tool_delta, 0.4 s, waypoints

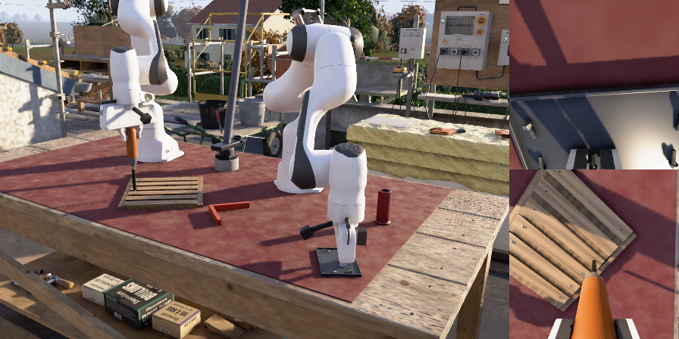R -404 367 1647, 4 100 -3, -68 1 -73, 34. L 224 565 1155, 0 100 -1, 9 1 100, 10. Camera 1341, 0 28 96, 100 -1 0

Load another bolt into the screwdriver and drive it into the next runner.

R500500502500500500491 L500500500
